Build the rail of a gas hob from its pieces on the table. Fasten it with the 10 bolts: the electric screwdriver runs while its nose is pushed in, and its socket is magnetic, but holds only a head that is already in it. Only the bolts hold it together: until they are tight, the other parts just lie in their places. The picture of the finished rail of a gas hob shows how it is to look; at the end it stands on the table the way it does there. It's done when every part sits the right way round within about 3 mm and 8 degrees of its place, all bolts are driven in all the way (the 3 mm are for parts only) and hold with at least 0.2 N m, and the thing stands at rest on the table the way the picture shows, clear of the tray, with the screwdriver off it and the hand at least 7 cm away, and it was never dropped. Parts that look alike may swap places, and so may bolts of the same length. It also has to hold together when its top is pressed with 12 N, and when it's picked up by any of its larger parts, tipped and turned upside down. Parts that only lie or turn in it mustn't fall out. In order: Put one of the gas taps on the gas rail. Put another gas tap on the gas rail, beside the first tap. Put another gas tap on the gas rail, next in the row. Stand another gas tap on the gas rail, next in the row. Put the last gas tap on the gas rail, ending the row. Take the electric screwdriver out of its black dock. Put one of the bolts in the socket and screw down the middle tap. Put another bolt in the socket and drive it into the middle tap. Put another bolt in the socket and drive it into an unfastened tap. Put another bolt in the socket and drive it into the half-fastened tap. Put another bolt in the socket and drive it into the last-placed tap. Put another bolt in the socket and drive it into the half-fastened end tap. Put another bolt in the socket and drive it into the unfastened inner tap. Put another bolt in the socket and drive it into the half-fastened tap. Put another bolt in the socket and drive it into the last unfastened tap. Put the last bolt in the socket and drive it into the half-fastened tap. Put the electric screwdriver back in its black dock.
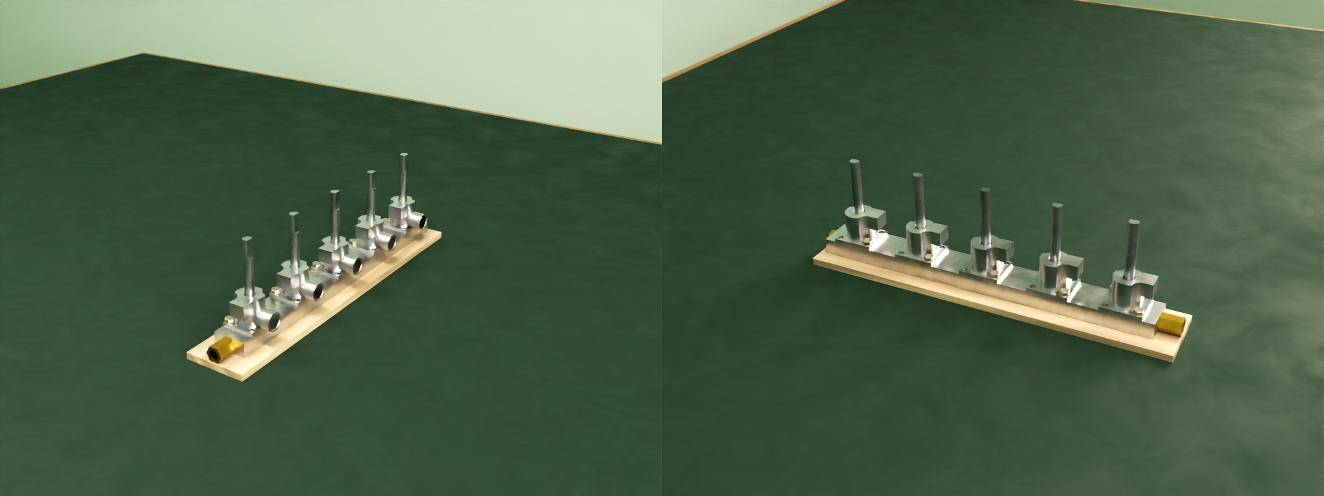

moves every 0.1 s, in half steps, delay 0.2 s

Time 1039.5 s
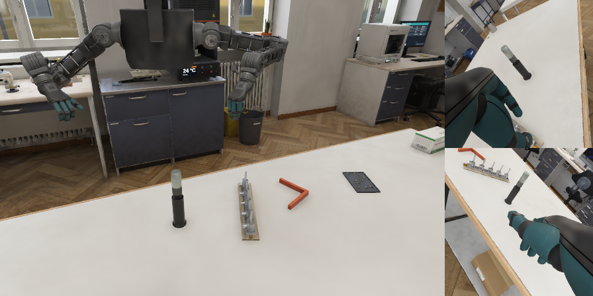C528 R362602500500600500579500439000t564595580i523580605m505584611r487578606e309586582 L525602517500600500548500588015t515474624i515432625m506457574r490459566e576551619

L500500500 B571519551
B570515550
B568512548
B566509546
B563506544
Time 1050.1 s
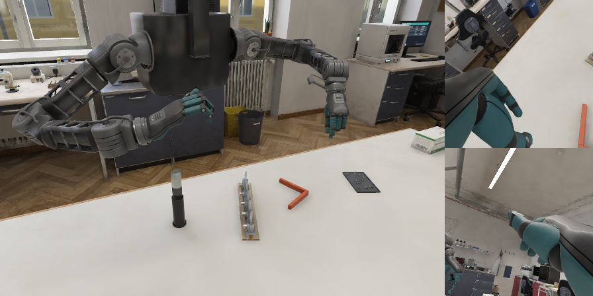C528 R494566417587536535545413478000t564595580i523580605m505584611r487578606e368583451 L600602483500600500503500600015t515474624i515432625m506457574r490459566e597552597

R497496435526532489500e494494501
R496510433529532497500e496494500
R496522433530532504500e494492501
R494536437530530508500e494492501
R491550445530526513500e494494501
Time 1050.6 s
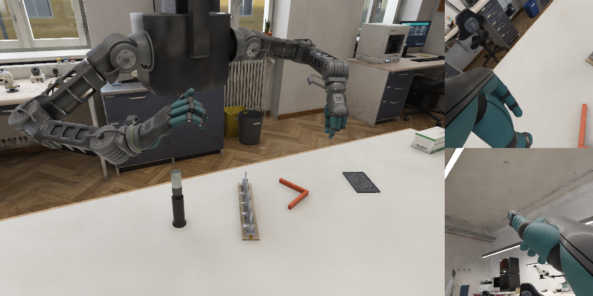C528 R494564399597521514526419447000t564595580i523580605m505584611r487578606e366580451 L600602483500600500503500600015t515474624i515432625m506457574r490459566e597551597

R490562455532522519500e494494501
R492570466534518522500
R491576477533512525500
R491578492534506527500e493488500
R490578506534500527500 L500500500
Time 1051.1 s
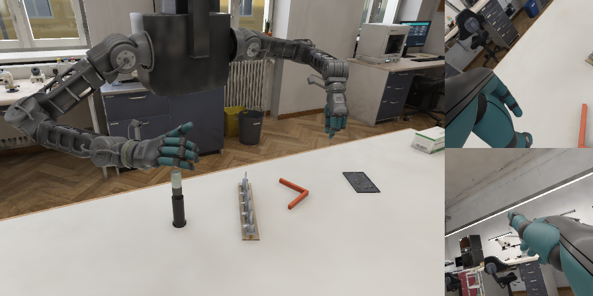C528 R492580387594534502523443421000t564595580i523580605m505584611r487578606e364578451 L600602483500600500503500600015t515474624i515432625m506457574r490459566e597552597

R492582523538494529500e494492501
R491576533534488527500e498500504
R491564544532484523500e497496502
R492556553532480519500e495490499
R490546559531476514500
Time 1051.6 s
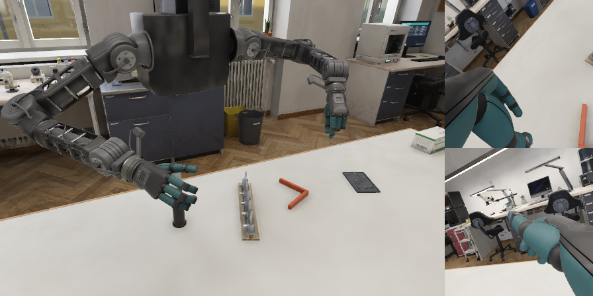C528 R489601392583553520537477410000t564595580i523580605m505584611r487578606e363576451 L600602483500600500503500600015t515474624i515432625m506457574r490459566e597552597

R490536563529474511500
R490526566527472507500e496492500
R489516569527472503500e496490498
R487506565525472499500e496490498
R487498561525472495500e496492498
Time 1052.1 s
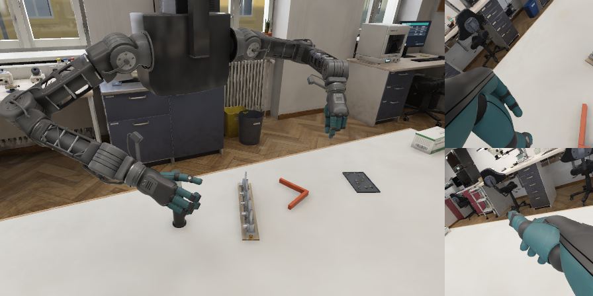C528 R485612412567550555560508420000t564595580i523580605m505584611r487578606e361573450 L600602483500600500503500600015t515474624i515432625m506457574r490459566e597551597

R486492556523472491500e498492497
R486486552522474490500e499494498
R486482547520478486500e497494499
R485480541519482485500e497494499
R484478532516482484500e497494499
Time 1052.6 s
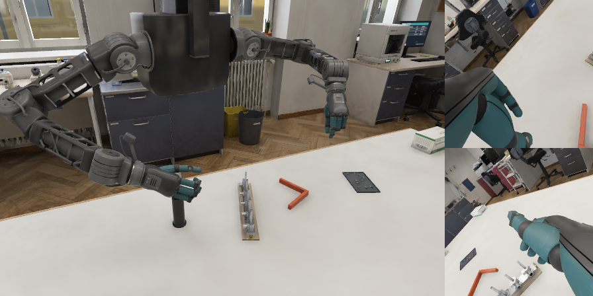C528 R482609427555533577577516438000t564595580i523580605m505584611r487578606e360571450 L600602483500600500503500600015t515474624i515432625m506457574r490459566e597551597

R485476527514484485500e499494498
R487476521513488483500e499496498
R488478519513490483500e497496499
R487478514512492484500e499496498
R487480510510494485500e498496501
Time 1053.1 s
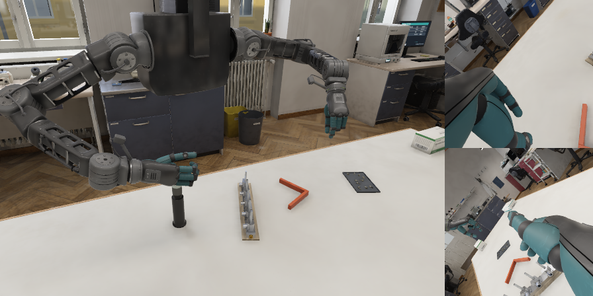C528 R477602435547514587586511451000t564595580i523580605m505584611r487578606e360569449 L600602483500600500503500600015t515474624i515432625m506457574r490459566e597551597

R488482507508496486500
R491484505507496489500e500498500
R493488504506496490500
R495490503502498492500e500496496
R497492502503500494500
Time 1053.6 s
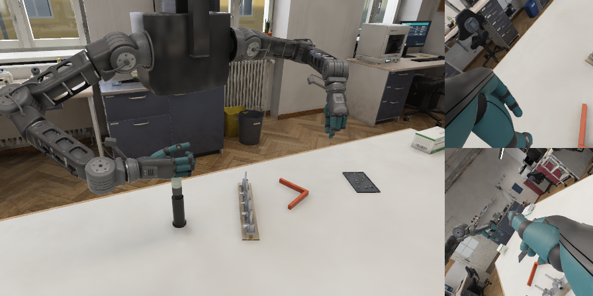C528 R474596437544501590590503456000t564595580i523580605m505584611r487578606e360569450 L600602483500600500503500600015t515474624i515432625m506457574r490459566e597551597

hold
R498498501
hold
hold
hold
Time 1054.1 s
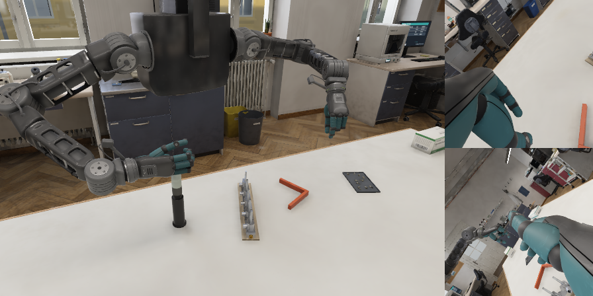C528 R474595438544498590590501456000t564595580i523580605m505584611r487578606e359568450 L600602483500600500503500600015t515474624i515432625m506457574r490459566e597552597

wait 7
R500506500
R500518500e507526512
R500540500e514552524
R502566499e523574535
R500582500e533582541
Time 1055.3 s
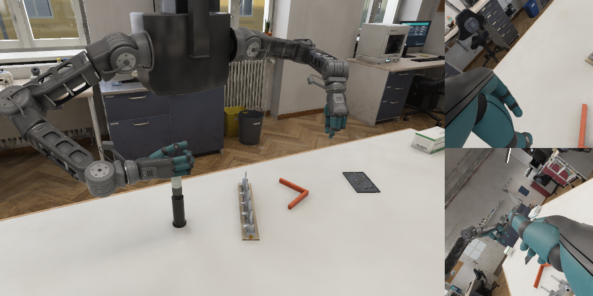C528 R474599438544498590590501456000t564595580i523580605m505584611r487578606e361574452 L600602483500600500503500600015t515474624i515432625m506457574r490459566e597551597

R501584502
R501572502
R499552498
R499532498
hold
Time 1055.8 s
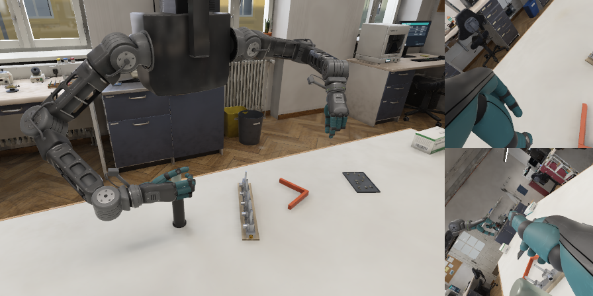C528 R474620438544498590590501456000t564595580i523580605m505584611r487578606e368589459 L600602483500600500503500600015t515474624i515432625m506457574r490459566e597551597

hold
R499500498
hold
hold
hold
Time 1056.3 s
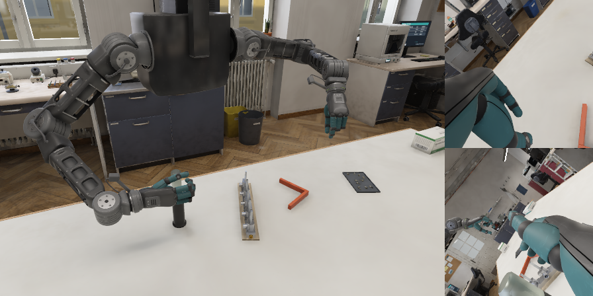C528 R474621438544498590590501456000t564595580i523580605m505584611r487578606e369590459 L600602483500600500503500600015t515474624i515432625m506457574r490459566e597551597

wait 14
R500500504
R501500513
R502502524
R501502534
R499502542500498500500
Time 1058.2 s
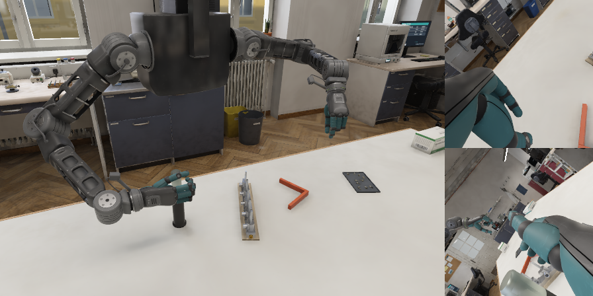C528 R474621441544498590590501456000t564595580i523580605m505584611r487578606e368590461 L600602483500600500503500600015t515474624i515432625m506457574r490459566e597551597

R497504543
R491504537
R486500529
R482500522
R482500517
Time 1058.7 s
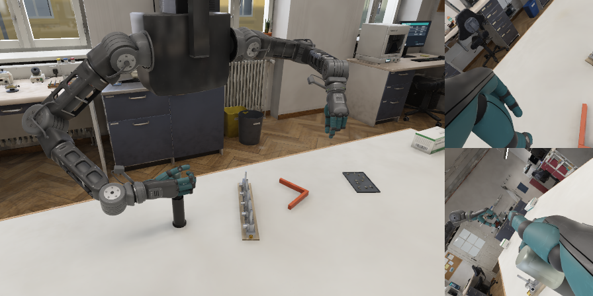C528 R472621451543498590590501457000t564595580i523580605m505584611r487578606e364588465 L600602483500600500503500600015t515474624i515432625m506457574r490459566e597551597

R485502513
R489500509
R493500504
R497500502
hold
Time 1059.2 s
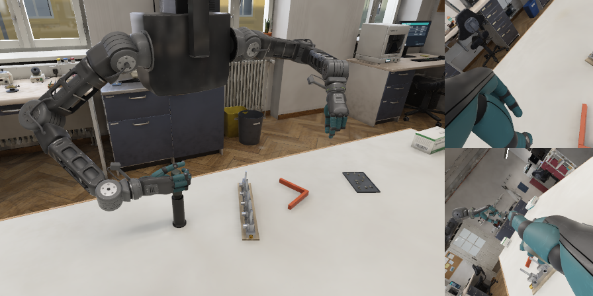C528 R469621454543499590590501457000t564595580i523580605m505584611r487578606e361585468 L600602483500600500503500600015t515474624i515432625m506457574r490459566e597551597

hold
Ri500487493m500486492r501486492
hold
Ri499488492m500486492r501487492
Ri499490491m500488490r500503502
Ri500501500m500490490
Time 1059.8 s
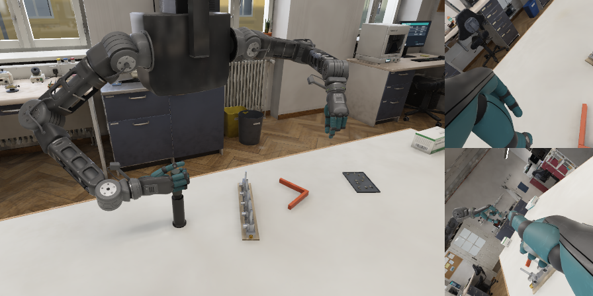C528 R469622454543498590590501457000t564595580i523568599m505571604r488566599e361585468 L600602483500600500503500600015t515474624i515432625m506457574r490459566e597551597

R501500502m500491489
R503500501m500493489
R505500501i500498498m500499499r500497498
R505500501t498501499m500499498r500496497
R505500501t497502499i500496497m500498497r500495497
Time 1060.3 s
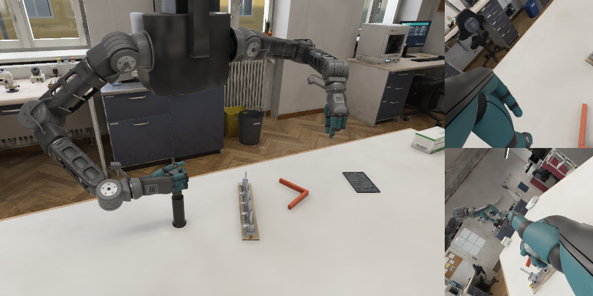C528 R469621454543498590590501457000t564595580i523568598m505557590r488570602e362586468 L600602483500600500503500600015t515474624i515432625m506457574r490459566e597551597

R510500501t495503499i500495496r500495496
R511500503t495503499i500495495m500497495r500494495
R508500502t495502499i500495495m500498495r500494495
R508500502i500496496m500498496
R508500502t497501499i500497496m500498496r500497497
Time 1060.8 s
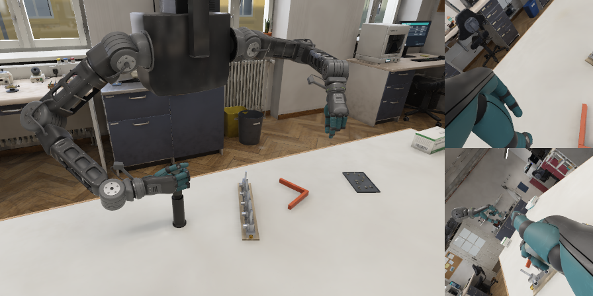C528 R472622454543499590590501457000t558599579i523560590m505554587r488561594e362587468 L600602483500600500503500600015t515474624i515432625m506457574r490459566e597551597

Ri500497496m500498496r500497497
Rt498501500i500497496m500498496r500497497
Rm500498496r500497497
Ri499498496m500498496r500497497
Ri499498496m500498496r500497497
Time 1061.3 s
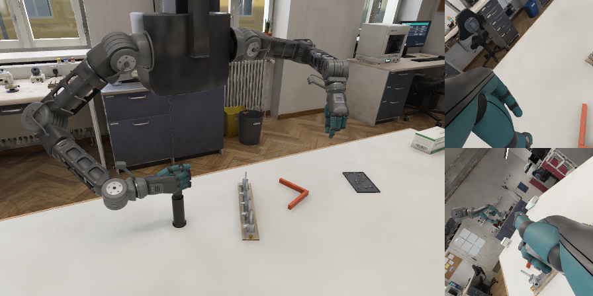C528 R473622455543498590590501457000t555600578i523556587m505549584r488556590e363587468 L600602483500600500503500600015t515474624i515432625m506457574r490459566e597551597

Ri499498496m500499495r500498497
Ri500498496m500499495r500498497
R500500500i500498496m500499495r501498497
R501496502i500498496r500498497
R501492502i500498496m500499495r500498497
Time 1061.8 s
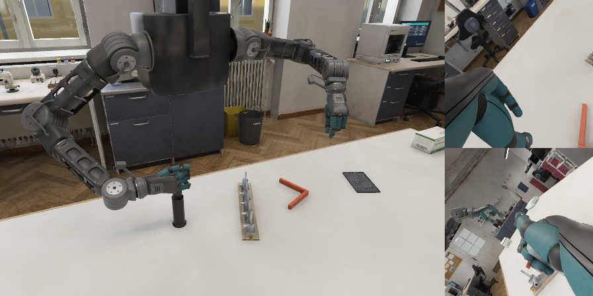C528 R473621455543499590590501457000t554600578i522553583m505546580r488553585e363587467 L600602483500600500503500600015t515474624i515432625m506457574r490459566e597551597

R503486501i500498496r500498497 L500500500
R507480500m500499495r500498497e494488490
R508472502i500498496r500498497
R506464503m500499495r500498497
R504458502t503499500i500498496r500498496
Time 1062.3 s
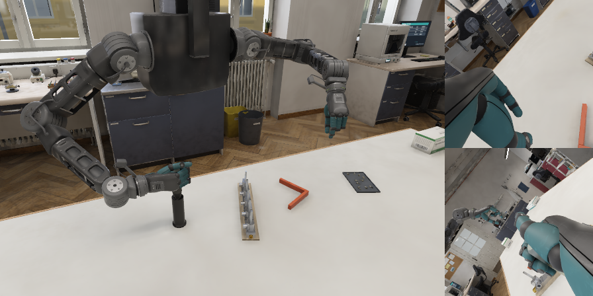C528 R474618455543498590590501457000t554600578i522550581m505543577r488550581e362585466 L600602483500600500503500600015t515474624i515432625m506457574r490459566e597551597

R504452502t506498501m500499495e489488504
R505446501t508496501i500499496r500499496e491492512
R507442500t507496501i500499496m500500495r500499496
R505438497i500499496m500500495
R502434496t502499501i500499496m500500495r500499496e489486502
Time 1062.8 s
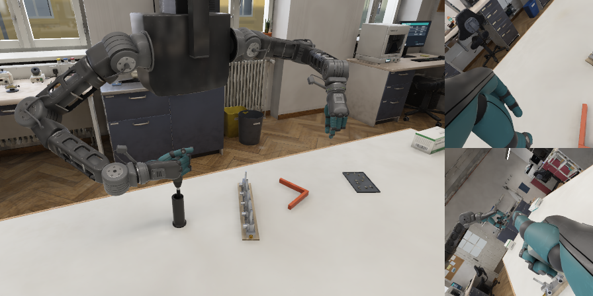C528 R475606456543498590590501457000t561597579i522547579m505541575r488547579e359582467 L600602483500600500503500600015t515474624i515432625m506457574r490459566e597551597

R499436498t497502500i500499495m500500495r500499496e491494512
R498444501t494503499m500500495
R498458501i500499495m500500495r500499496
R499472498t498501500m500500495
R500488500t503499501m500500495r500499496
